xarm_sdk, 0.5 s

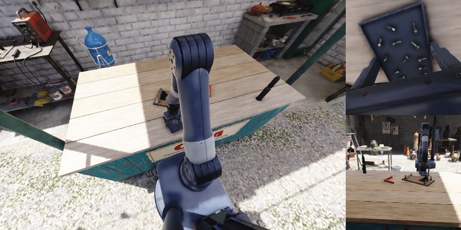R 407 0 778, 0 0 -100, -17 99 0, 96. Base. Camera 10 131 1469, 54 -18 -82, -31 -95 0
arm.set_servo_cartesian([406.7, -0.5, 778.1, -179.8, 0.1, -170.2])
arm.set_gripper_position(741)
base.move(0.0, 0.0, 0.0)

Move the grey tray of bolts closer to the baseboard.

arm.set_servo_cartesian([406.6, 0.4, 775.9, -179.8, 0.2, -170.2])
arm.set_gripper_position(698)
